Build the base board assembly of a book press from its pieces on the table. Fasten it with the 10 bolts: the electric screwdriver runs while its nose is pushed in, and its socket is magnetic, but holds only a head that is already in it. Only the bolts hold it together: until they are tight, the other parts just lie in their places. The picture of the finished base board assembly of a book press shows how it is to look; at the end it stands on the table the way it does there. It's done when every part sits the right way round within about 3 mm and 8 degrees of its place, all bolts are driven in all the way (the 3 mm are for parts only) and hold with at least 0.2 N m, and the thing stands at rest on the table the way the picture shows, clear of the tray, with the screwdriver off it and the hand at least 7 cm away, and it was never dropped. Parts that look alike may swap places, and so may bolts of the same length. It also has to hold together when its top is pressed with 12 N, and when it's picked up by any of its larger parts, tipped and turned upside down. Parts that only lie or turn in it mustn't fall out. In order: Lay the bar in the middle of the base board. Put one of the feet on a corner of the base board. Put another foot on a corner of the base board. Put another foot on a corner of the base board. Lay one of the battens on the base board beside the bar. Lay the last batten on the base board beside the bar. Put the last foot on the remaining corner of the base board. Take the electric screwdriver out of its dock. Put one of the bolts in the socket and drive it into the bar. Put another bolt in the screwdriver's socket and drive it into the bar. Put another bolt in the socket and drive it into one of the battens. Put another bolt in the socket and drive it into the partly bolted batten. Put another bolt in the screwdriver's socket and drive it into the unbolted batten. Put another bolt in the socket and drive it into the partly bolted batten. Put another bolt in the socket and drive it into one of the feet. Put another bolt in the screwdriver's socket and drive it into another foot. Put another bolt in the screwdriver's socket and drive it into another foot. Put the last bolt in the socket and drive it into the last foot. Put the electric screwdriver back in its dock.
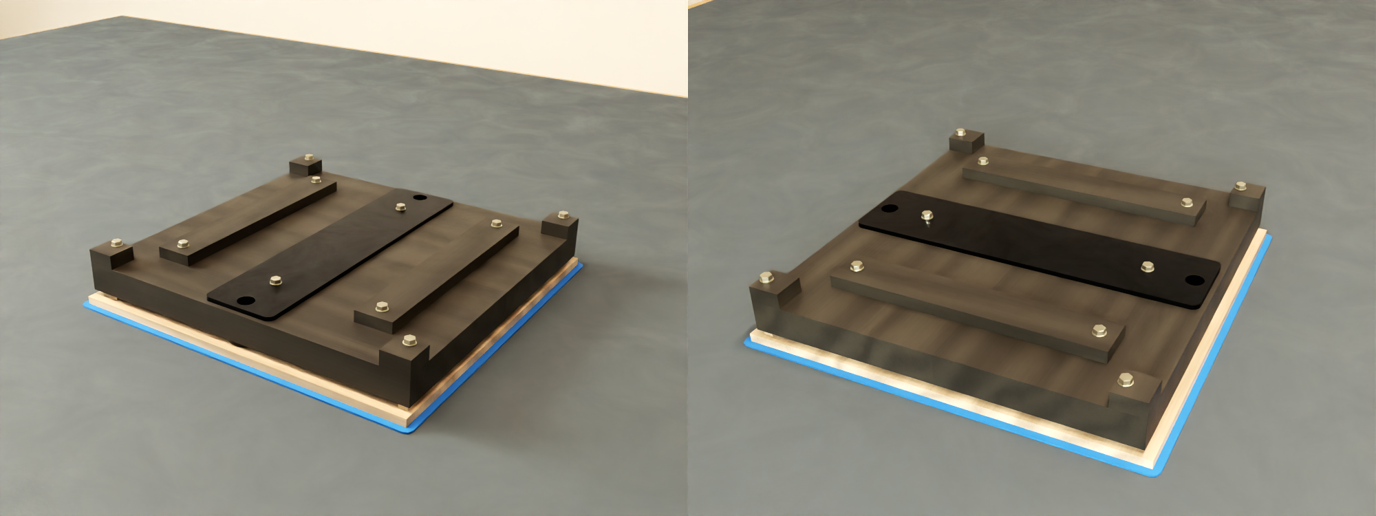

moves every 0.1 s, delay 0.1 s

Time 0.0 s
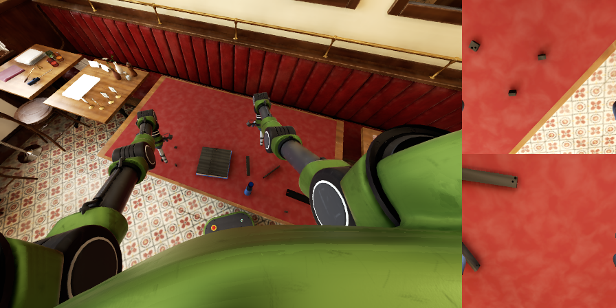C564 R546712388500600500475500597127t500425646i512574647m488574647e549626323 L401712355500600500525500403126t500575645i512426647m488426647e423620298

R500498498 L501498497
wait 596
B500500496
B501500486
R501499498 B502499472
B503499457
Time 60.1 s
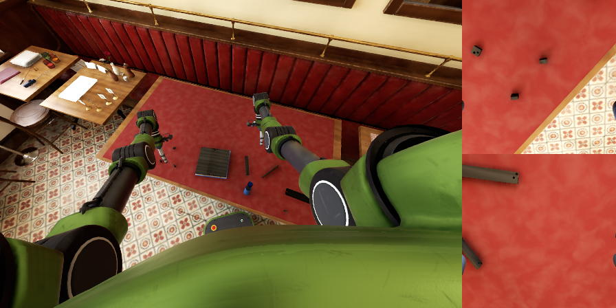C564 R546712388500600500475500597127t500425646i512574647m488574647e549627324 L401712355501600500525500403126t500575645i512426647m488426647e423620297

B504499445
B505498435
B505498428
B505498423
